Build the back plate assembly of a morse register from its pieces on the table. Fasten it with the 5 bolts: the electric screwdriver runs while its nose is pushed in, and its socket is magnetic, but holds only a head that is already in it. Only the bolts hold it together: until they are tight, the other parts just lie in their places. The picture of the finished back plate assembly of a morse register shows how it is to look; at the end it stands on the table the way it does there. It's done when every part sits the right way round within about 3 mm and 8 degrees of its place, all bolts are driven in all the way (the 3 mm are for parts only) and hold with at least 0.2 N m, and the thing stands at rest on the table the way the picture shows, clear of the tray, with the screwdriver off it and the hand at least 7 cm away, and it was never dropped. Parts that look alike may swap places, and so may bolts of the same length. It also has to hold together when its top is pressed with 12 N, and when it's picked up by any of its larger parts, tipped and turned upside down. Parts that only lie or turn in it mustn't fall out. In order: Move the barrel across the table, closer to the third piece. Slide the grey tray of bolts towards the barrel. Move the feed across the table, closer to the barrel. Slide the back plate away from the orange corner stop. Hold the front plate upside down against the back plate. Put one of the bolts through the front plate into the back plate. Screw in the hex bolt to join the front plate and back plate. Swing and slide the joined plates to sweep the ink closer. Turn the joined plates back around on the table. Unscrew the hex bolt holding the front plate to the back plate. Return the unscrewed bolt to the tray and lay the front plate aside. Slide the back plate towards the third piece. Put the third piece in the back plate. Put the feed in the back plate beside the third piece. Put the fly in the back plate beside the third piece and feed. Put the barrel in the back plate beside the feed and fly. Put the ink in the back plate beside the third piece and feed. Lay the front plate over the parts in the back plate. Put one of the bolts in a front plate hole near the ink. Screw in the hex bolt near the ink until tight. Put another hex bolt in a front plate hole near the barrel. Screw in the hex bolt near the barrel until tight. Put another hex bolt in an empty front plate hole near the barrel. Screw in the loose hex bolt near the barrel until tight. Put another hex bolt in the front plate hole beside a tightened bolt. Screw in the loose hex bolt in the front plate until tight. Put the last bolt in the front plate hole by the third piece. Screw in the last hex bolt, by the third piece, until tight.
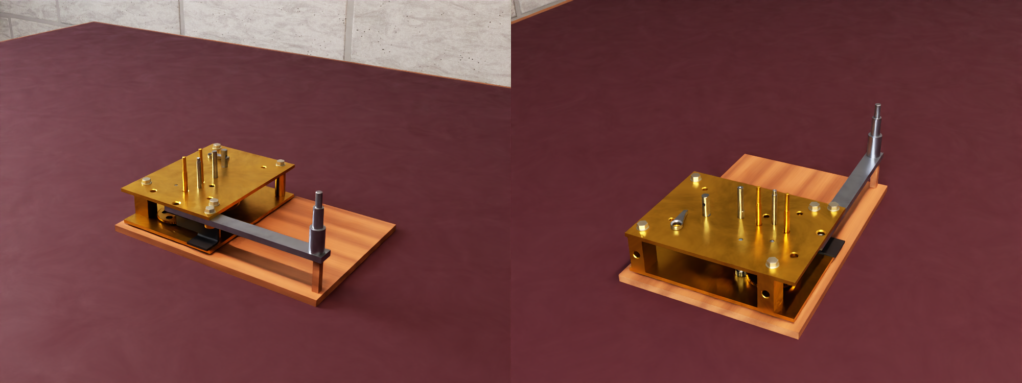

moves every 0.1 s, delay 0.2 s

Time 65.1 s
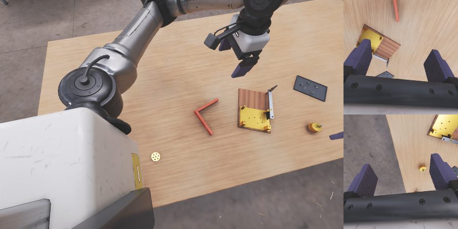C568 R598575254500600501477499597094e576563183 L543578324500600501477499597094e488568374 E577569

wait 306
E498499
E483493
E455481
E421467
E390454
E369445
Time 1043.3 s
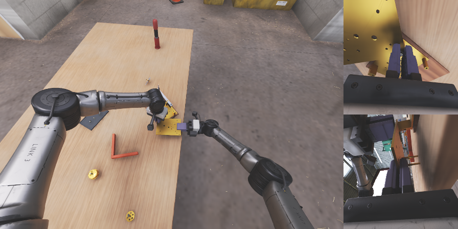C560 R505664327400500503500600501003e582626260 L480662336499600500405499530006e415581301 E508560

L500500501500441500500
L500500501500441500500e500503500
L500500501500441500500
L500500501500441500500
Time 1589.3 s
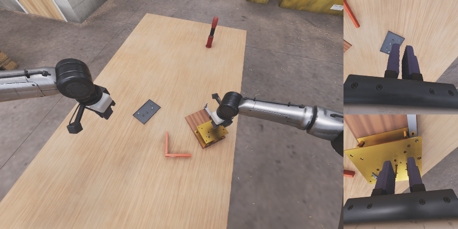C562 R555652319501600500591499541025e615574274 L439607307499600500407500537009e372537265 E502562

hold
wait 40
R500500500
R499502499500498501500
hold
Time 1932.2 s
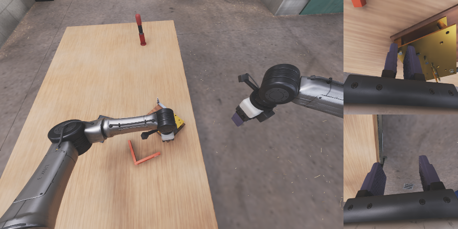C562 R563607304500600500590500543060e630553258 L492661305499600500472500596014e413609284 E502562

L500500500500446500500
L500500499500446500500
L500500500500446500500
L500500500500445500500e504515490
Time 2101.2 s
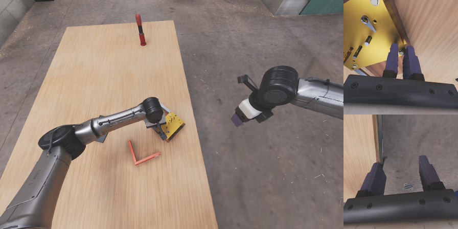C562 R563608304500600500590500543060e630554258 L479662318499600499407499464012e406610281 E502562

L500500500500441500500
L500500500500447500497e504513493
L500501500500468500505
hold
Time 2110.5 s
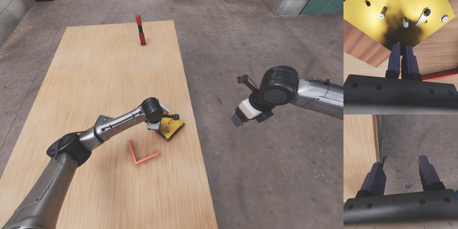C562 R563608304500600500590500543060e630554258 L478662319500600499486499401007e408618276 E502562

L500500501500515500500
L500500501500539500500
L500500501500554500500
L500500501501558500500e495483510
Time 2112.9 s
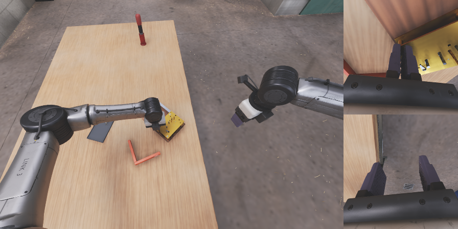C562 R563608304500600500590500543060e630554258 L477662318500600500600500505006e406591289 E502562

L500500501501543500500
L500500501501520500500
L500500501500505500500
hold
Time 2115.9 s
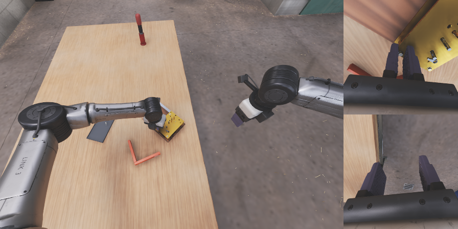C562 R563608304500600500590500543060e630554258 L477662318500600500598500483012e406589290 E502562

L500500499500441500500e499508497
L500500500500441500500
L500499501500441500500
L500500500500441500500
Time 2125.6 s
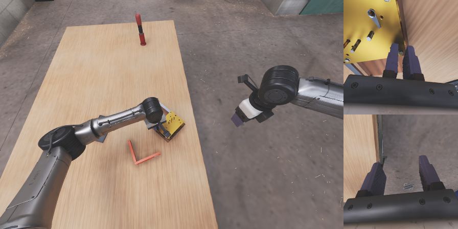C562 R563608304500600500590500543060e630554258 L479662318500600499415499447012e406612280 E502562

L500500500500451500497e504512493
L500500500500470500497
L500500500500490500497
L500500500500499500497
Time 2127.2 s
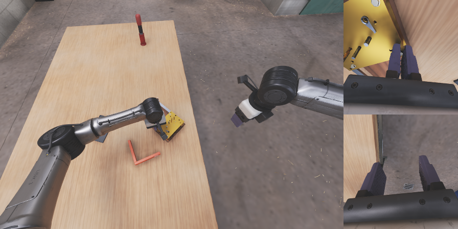C562 R563608304500600500590500543060e630554258 L479662318500600499402499482006e405609281 E502562

L500499500500559500500
L500499500500559500500e499486507
L500499500500559500500
L500500500500559500500
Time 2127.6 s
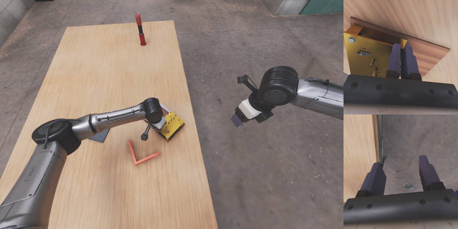C562 R563608304500600500590500543060e630554258 L478663318499600500423500564006e405603284 E502562

L500500500500558500500
L499499500500559500500e500486505
L500499500500559500500
L500499501500559500500
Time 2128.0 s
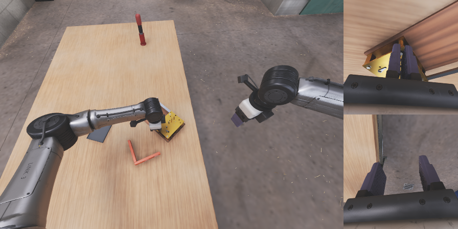C562 R563608304500600500590500543060e630554258 L478662318499600500499500600006e405598286 E502562

L500500501500559500500
L500500501500559500500e501488505
L500500501500559500500
L500500501500558500500
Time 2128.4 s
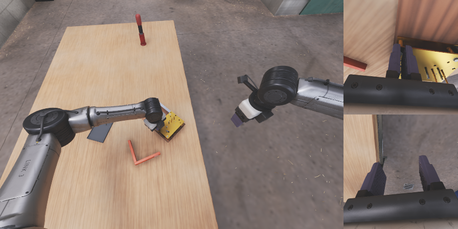C562 R563608304500600500590500543060e630554258 L478662318500600500576500565006e405594288 E502562

L500499501501558500500
L500499501501559500500e502489503
L500499501500554500506
L501499501500532500500
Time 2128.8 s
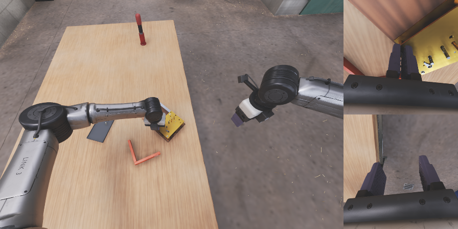C562 R563608304500600500590500543060e630554258 L477662318500600500599500484006e406589290 E502562

L501499501500511500500
hold
hold
hold
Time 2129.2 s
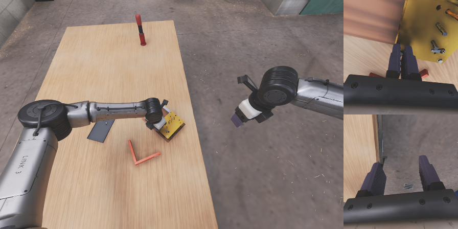C562 R563608304500600500590500543060e630554258 L478663319500600500578500438006e407587291 E502562

L499501499
hold
hold
hold
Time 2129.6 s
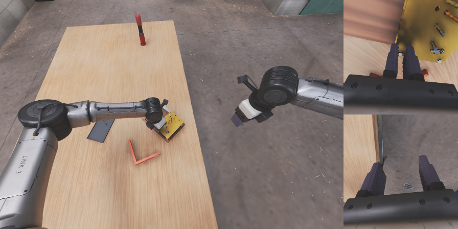C562 R563608304500600500590500543060e630554258 L478662319500600500578500438012e407587291 E502562

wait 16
L500500500500495499500
L500500500500474499500
L500500500500452500500
L500500500500443501500e499507498
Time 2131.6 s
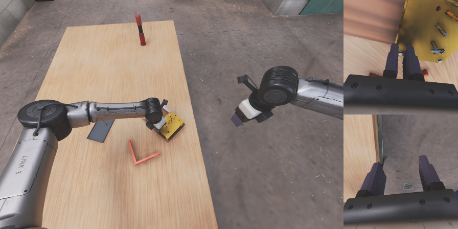C562 R563608304500600500590500543060e630554258 L478662319501600500580500440012e407587291 E502562

L500500500500441500500
L500500500500441500500
L500500500500441500500e499508497
L500500500500441500500
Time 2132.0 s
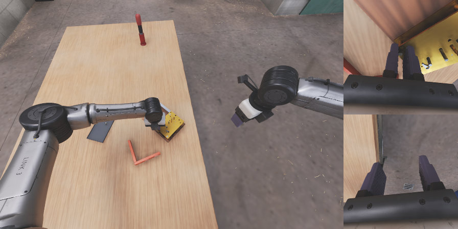C562 R563608304500600500590500543060e630554258 L478662318500600500599499513012e406590290 E502562

L500500500500441500500
L500501500500442500500
L500501500500442500500
L500500500500441500500e500509496
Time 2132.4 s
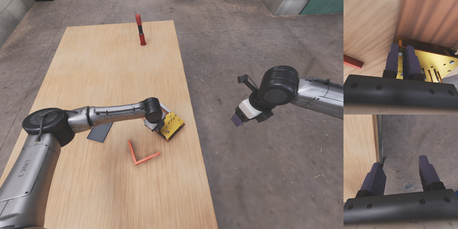C562 R563608304500600500590500543060e630554258 L478662318500600501554499584012e405595288 E502562

L500500500500441500500
L500500500500441500500
L500501499500441500500
L500500499500441500500e500511496
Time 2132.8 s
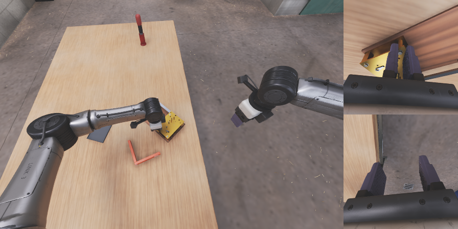C562 R563608304500600500590500543060e630554258 L478662318500600501470499596012e405599286 E502562

L500500500500441500500
L500500500500441500500
L501500500500441500500
L501501499500441500500e502512494
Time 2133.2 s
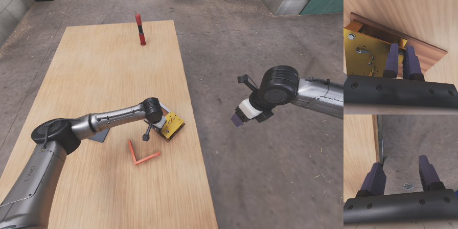C562 R563608304500600500590500543060e630554258 L478662318499600500408499538012e405604284 E502562

L500501500500441500500
L499500501500442500500
L500500500500441500500
L500500500500441500500e503514492
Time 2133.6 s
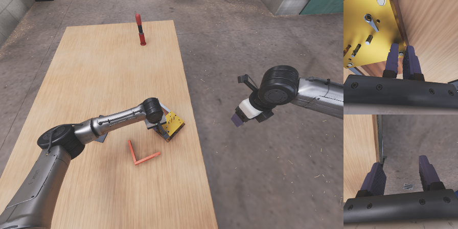C562 R563608304500600500590500543060e630554258 L479662318499600500411499454012e406610281 E502562

L500500500500447500497
L500500500500468500497
L501500500501489500497
L500500500501498500497
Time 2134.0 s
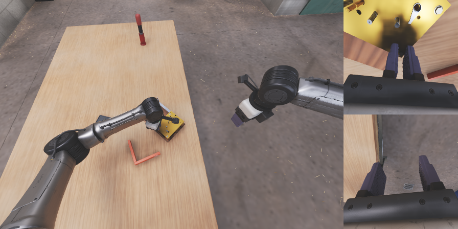C562 R563608304500600500590500543060e630554258 L478662319500600499475499403012e407617277 E502562

L500500500500500500497
hold
hold
hold
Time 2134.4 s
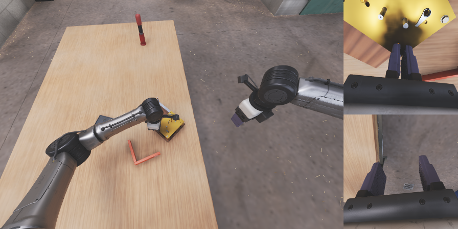C562 R563608304500600500590500543060e630554258 L478662319500600500485500401006e408618277 E502562

L500500501500506500500
L500500500500527500500
L500500500500547500500e495485508
L500500500500557500500
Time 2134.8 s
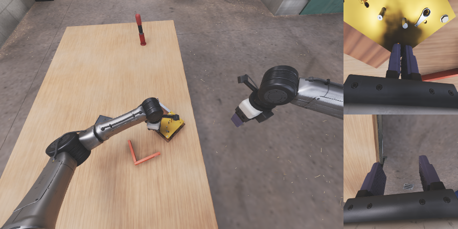C562 R563608304500600500590500543060e630554258 L478662319500600499482499402006e408617277 E502562

L500500500500559500500
L500500501500559500500
L500500501500559500500e498484508
L500500501500559500500
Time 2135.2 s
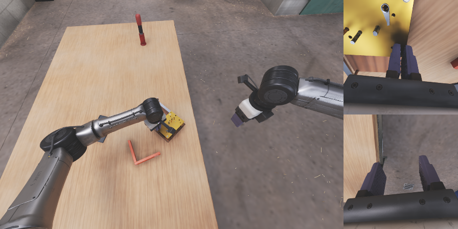C562 R563608304500600500590500543060e630554258 L479662318500600499418499442006e406611280 E502562

L500500501500559500500
L501500501500559500500
L501500501500558500500e499486507
L500499501500559500500
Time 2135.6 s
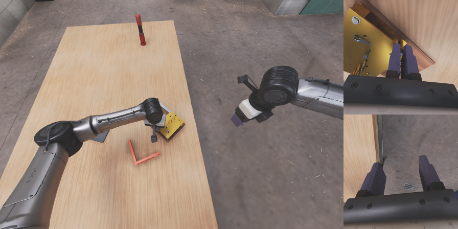C562 R563608304500600500590500543060e630554258 L479663318499600499403499526006e405606283 E502562

L500499501500559500500
L501499500501559500500
L501499500501559499500e500486505
L501499500500559500500
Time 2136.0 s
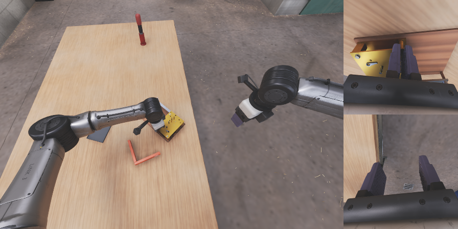C562 R563608304500600500590500543060e630554258 L478662318499600500457500590006e405600286 E502562

L501499500500559500500
L501499500500559500500
L501499500500559500500
L501499500500559500500e502488505
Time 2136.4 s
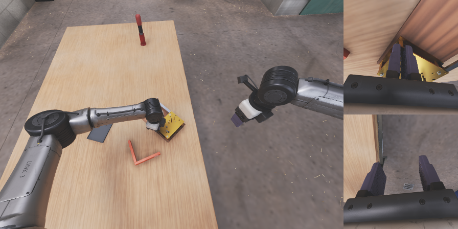C562 R563608304500600500590500543060e630554258 L478663318500600501542500591006e405595288 E502562

L500499500500559500500
L500499500500559500500
L500499500500558500500
L500499500500559500500
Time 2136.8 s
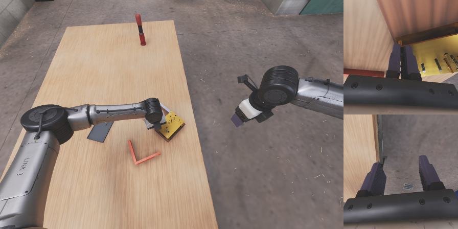C562 R563608304500600500590500543060e630554258 L477662318500600501597500526006e406591289 E502562

L500500500500553500506e503489504
L500500500500532500500
L500500500500511500500
hold
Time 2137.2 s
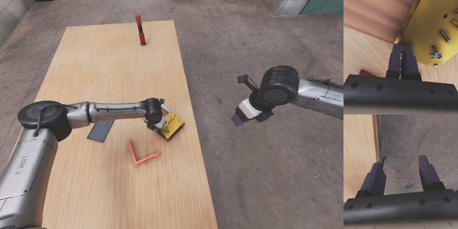C562 R563608304500600500590500543060e630554258 L478663319500600500584500446006e407587291 E502562

L500500500500500500500
hold
hold
hold
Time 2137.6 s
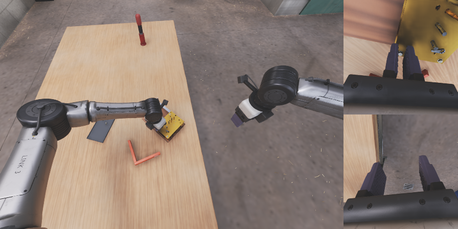C562 R563608304500600500590500543060e630554258 L478663319500600500578500437012e407586291 E502562

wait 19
L500500500500485500500
L500500500500461500500
L500500500500446500500
L500500501500442500500
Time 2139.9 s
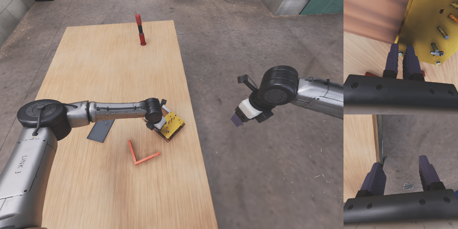C562 R563608304500600500590500543060e630554258 L478663318500600500587500451012e407587291 E502562

L500500501500441500500e498508497
L500500500500441500500
L500500500500441500500
L500500500500441500500
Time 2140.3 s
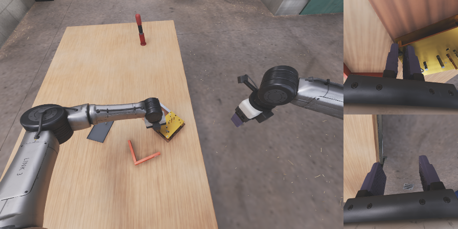C562 R563608304500600500590500543060e630554258 L477662318500600501594500534012e406591289 E502562

L500500500500441500500e499508496
L500500500500442500500
L500500500500442500500
L500501499500441500500
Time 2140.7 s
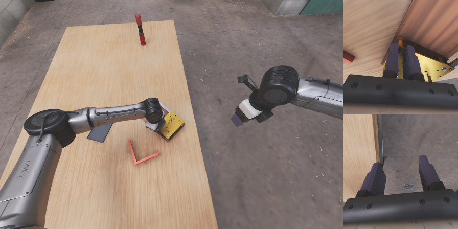C562 R563608304500600500590500543060e630554258 L478663318500600501534499594012e405595288 E502562

L500501499500441500500e499510496
L500500500500441500500
L500499501500441500500
L500500500500441500500
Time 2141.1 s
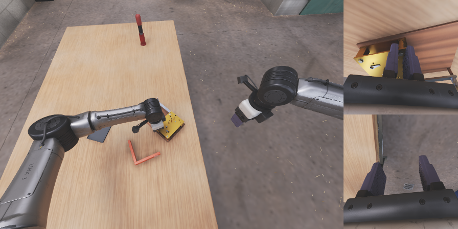C562 R563608304500600500590500543060e630554258 L478663318499600500451499587012e405600286 E502562

L500501499500441500500e500512495
L500500499500441500500
L500499500500442500500
L500500500500441500500
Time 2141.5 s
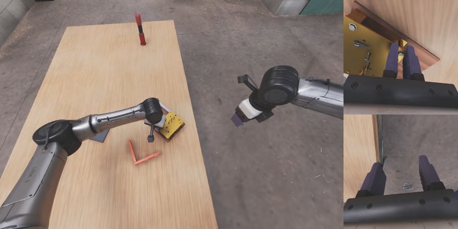C562 R563608304500600500590500543060e630554258 L478662318499600500402499518012e405605283 E502562

L500501500500441500500e503513493
L500501500500441500500
L500500501500441500500
L500500500500442500497e504515492
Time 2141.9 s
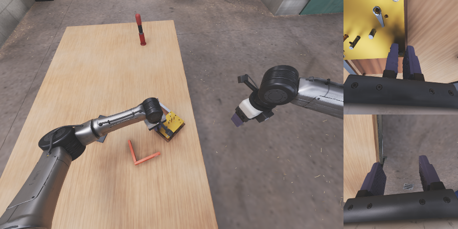C562 R563608304500600500590500543060e630554258 L478662318500600499423499436012e406611280 E502562

L500500500500457500497
L500500500500479500497
L500500500500495500497
L500500500501500500497
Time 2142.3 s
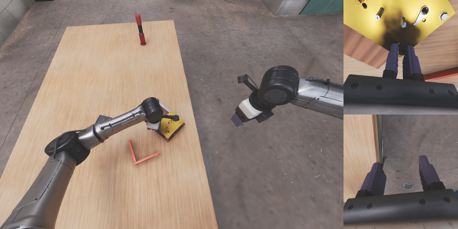C562 R563608304500600500590500543060e630554258 L478662319500600499484499401012e407617277 E502562

hold
L500500500500501500500
L500500500500516500500
L500500500500539500500
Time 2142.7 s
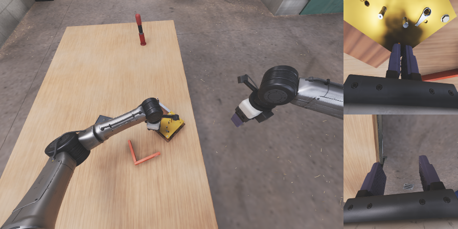C562 R563608304500600500590500543060e630554258 L478662319500600500485500401006e407617277 E502562

L500500500500554500500e496484509
L500500500500558500500
L500500500500558500500
L500500500500559500500
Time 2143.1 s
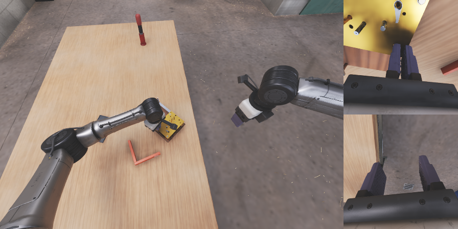C562 R563608304500600500590500543060e630554258 L478662318500600500432500426006e406614279 E502562

L500500500500559501500e499484509
L500500500500559500500
L500500501500559500500
L500500500500559500500
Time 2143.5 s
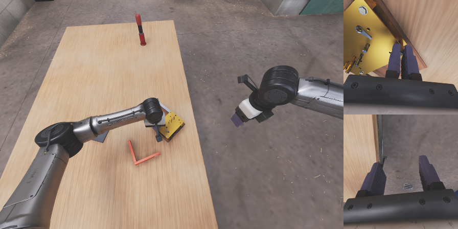C562 R563608304500600500590500543060e630554258 L479662318499600500400499504007e405607282 E502562

L499500500500559500500e500485507
L499500500500559500500
L499499501500559501500
L500499501500559501500
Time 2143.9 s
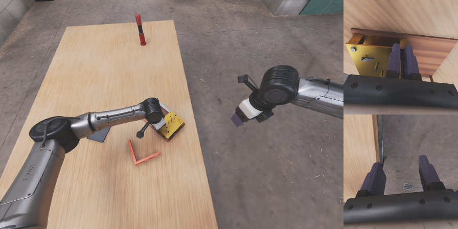C562 R563608304500600500590500543060e630554258 L478663318500600500439500579007e405602285 E502562

L500499501500559500500
L500499501500559500500e500487505
L499499501501559500500
L500499501501559500500
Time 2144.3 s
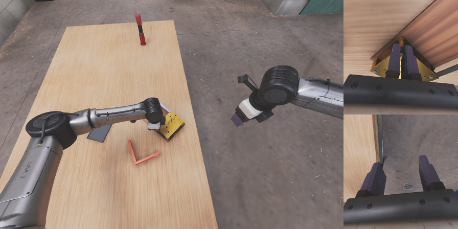C562 R563608304500600500590500543060e630554258 L478662318500600500521500598007e405597287 E502562

L500499501500559500500e501488504
L500499500500559500500
L500500500500559500500
L500500500500559500500
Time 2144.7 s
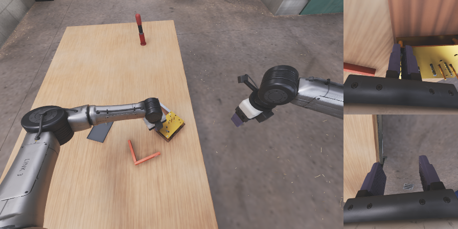C562 R563608304500600500590500543060e630554258 L477663318500600500589500546006e406592289 E502562

L501500500500559500500e503489504
L501500500500559500505
L500500500500543500500
L500500500500520500500
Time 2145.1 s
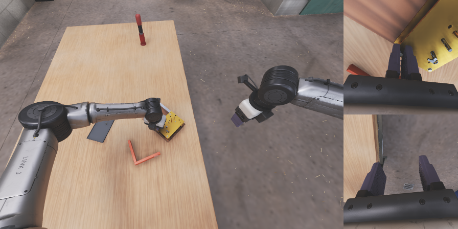C562 R563608304500600500590500543060e630554258 L478663319500600500592500462006e407588290 E502562

hold
hold
hold
hold
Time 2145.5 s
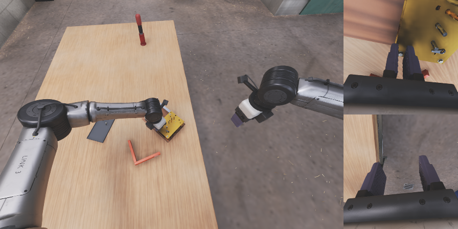C562 R563608304500600500590500543060e630554258 L478663319500600500578500437012e407587291 E502562

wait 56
L500500500500489500500
L500500500500469500500
L500500500500454500500
L499500500500448500500e498505498
